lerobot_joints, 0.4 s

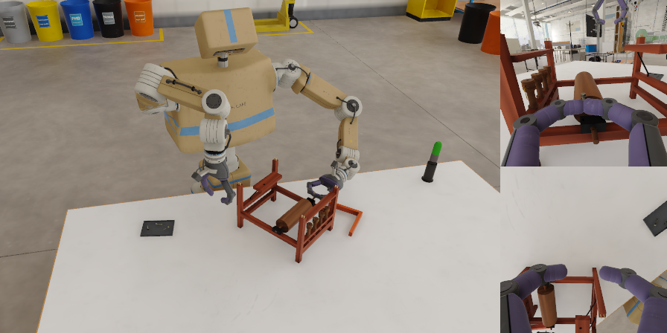R joints 128 12 -128 73 -72 42 -56, 470 -218 249, -1 0 -100, -93 -37 1, 35, tips 0 -27 130, 0 25 131. L joints 54 50 -99 81 27 42 156, 452 155 115, 34 -94 0, -94 -34 0, 0, tips 0 6 129, 0 -5 130. Torso joints 453. Base. Camera 1350 -554 1006, -74 37 -56, 45 89 1
{"right_j1.pos": 128.3, "right_j2.pos": 11.5, "right_j3.pos": -128.4, "right_j4.pos": 73.4, "right_j5.pos": -72.3, "right_j6.pos": 42.5, "right_j7.pos": -55.6, "right_grip.pos": 28, "right_thumb_x.pos": 0.0, "right_thumb_y.pos": -26.6, "right_thumb_z.pos": 130.3, "right_index_x.pos": 0.0, "right_index_y.pos": 25.4, "right_index_z.pos": 130.9, "left_j1.pos": 53.6, "left_j2.pos": 50.3, "left_j3.pos": -99.3, "left_j4.pos": 81.1, "left_j5.pos": 26.7, "left_j6.pos": 42.0, "left_j7.pos": 156.2, "left_grip.pos": 0, "left_thumb_x.pos": 0.0, "left_thumb_y.pos": 6.1, "left_thumb_z.pos": 129.5, "left_index_x.pos": 0.0, "left_index_y.pos": -5.3, "left_index_z.pos": 130.1, "t1.pos": 452.9, "forward.pos": 0.0, "left.pos": 0.0, "turn_left.pos": 0.0}

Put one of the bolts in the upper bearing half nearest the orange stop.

{"right_j1.pos": 128.3, "right_j2.pos": 11.5, "right_j3.pos": -128.4, "right_j4.pos": 73.4, "right_j5.pos": -72.4, "right_j6.pos": 42.5, "right_j7.pos": -55.6, "right_grip.pos": 28, "right_thumb_x.pos": 0.0, "right_thumb_y.pos": -26.5, "right_thumb_z.pos": 130.3, "right_index_x.pos": 0.0, "right_index_y.pos": 25.0, "right_index_z.pos": 130.8, "left_j1.pos": 52.3, "left_j2.pos": 48.9, "left_j3.pos": -98.7, "left_j4.pos": 78.5, "left_j5.pos": 27.2, "left_j6.pos": 43.1, "left_j7.pos": 156.1, "left_grip.pos": 0, "left_thumb_x.pos": 0.0, "left_thumb_y.pos": 3.6, "left_thumb_z.pos": 128.2, "left_index_x.pos": 0.0, "left_index_y.pos": -1.1, "left_index_z.pos": 127.2, "t1.pos": 452.9, "forward.pos": 0.0, "left.pos": 0.0, "turn_left.pos": 0.0}
